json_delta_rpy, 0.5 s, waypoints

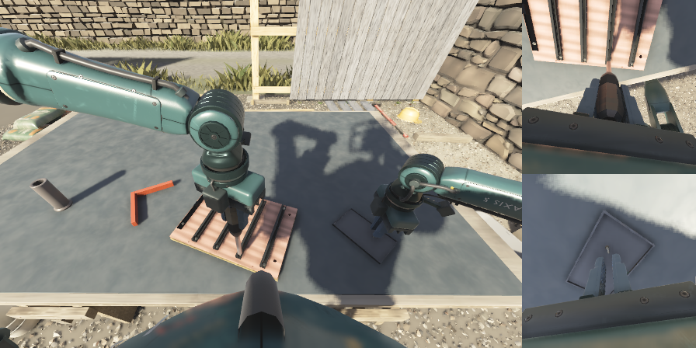R 395 -312 41, 0 0 -100, -99 12 0, 12. L 335 52 183, 0 0 -100, -47 -88 0, 30. Base. Head 0 43. Camera 112 0 509, 73 0 -68, 0 -100 0

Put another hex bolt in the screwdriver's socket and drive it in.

{"right": {"position": {"x": -0.4, "y": 1.2, "z": -23.5}, "rotation": {"roll": 0.0, "pitch": 0.0, "yaw": -0.2}, "grip": 0.08}, "left": {"position": {"x": 0.2, "y": 1.0, "z": -7.0}, "rotation": {"roll": 0.0, "pitch": 0.1, "yaw": 0.1}, "grip": 0.00}, "head": {"pan": -0.1, "tilt": 0.0}}
